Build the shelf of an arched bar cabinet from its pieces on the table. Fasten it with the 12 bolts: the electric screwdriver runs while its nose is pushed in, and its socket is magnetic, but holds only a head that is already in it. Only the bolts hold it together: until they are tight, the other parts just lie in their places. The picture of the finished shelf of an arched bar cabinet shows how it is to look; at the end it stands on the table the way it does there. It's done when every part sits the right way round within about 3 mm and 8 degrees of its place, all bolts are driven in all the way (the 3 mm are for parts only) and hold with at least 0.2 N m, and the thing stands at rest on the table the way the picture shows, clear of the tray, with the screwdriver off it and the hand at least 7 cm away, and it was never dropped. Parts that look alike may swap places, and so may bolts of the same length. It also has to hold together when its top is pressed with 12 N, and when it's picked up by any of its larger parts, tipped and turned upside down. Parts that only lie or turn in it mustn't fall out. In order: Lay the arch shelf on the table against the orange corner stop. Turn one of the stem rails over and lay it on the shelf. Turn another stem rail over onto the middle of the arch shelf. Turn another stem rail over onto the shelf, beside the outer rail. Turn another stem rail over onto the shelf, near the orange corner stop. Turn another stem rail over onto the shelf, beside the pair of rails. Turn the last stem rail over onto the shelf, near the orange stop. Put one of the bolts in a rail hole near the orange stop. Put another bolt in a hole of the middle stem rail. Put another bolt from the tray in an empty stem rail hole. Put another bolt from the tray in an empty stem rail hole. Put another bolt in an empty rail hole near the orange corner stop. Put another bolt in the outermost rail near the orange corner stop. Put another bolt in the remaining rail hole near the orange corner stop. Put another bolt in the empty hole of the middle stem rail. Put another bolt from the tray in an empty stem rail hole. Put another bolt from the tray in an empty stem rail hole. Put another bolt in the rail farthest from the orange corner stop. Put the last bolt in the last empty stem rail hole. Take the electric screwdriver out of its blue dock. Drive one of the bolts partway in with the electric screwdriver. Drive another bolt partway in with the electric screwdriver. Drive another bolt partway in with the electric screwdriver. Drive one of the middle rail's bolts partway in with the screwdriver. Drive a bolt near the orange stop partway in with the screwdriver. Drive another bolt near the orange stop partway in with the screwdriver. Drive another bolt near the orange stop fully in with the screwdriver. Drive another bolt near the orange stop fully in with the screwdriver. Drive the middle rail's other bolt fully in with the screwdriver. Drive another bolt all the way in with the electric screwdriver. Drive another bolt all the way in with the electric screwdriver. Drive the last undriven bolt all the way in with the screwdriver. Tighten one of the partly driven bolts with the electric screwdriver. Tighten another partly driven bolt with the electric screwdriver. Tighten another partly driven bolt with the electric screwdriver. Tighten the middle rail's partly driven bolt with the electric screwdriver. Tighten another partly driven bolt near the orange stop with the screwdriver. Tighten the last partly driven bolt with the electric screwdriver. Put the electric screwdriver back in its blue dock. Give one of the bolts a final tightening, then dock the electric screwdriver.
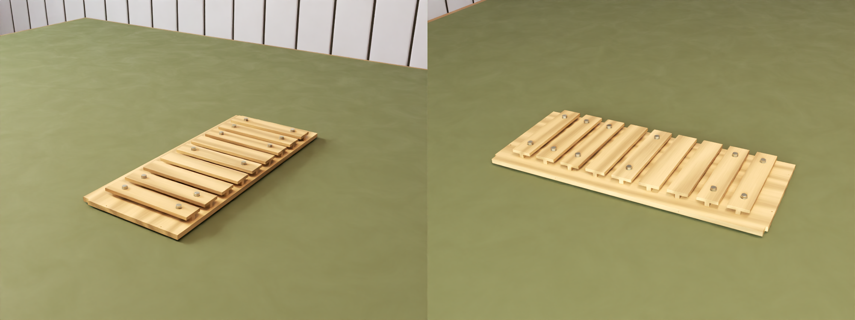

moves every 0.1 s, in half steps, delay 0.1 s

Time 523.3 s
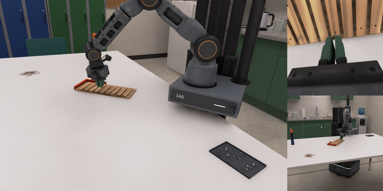C524 R448604510509594532596500473006e506498492

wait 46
R502504499
R502508499
R500510500
R499508502
